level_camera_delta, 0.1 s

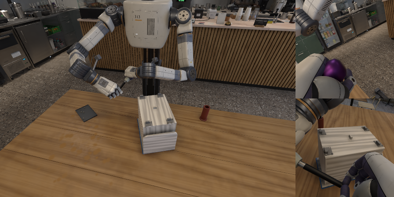R -169 474 641, 21 90 39, 88 0 -47, 0, tips 17 41 106, 19 53 108, 6 45 63, -11 43 56, -22 42 51. L -100 477 814, -13 88 47, 83 36 -43, 0, tips 37 -65 102, 20 -35 72, 5 -34 71, -9 -32 64, -21 -31 61. Base. Camera 712, 0 62 79, 100 0 0

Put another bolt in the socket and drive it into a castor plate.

R499501498500500500500t503511493i503489493m500500500r500500500l500500500 L499499498501500499500t498493496i502492481m502489485r499490491l500490488 B500500500
